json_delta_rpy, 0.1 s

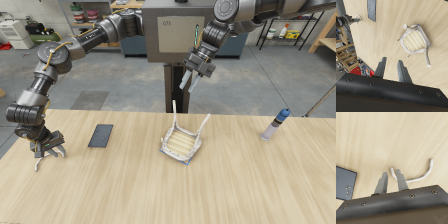R 585 -571 45, 1 -1 -100, 61 -80 1, 24. L 428 27 331, 40 -44 -80, -7 86 -51, 31. Base. Camera 910 -15 713, -67 -5 -74, -5 100 -2

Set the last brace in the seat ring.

{"right": {"position": {"x": 0.1, "y": -0.4, "z": -6.9}, "rotation": {"roll": 0.2, "pitch": 0.2, "yaw": 0.0}}}
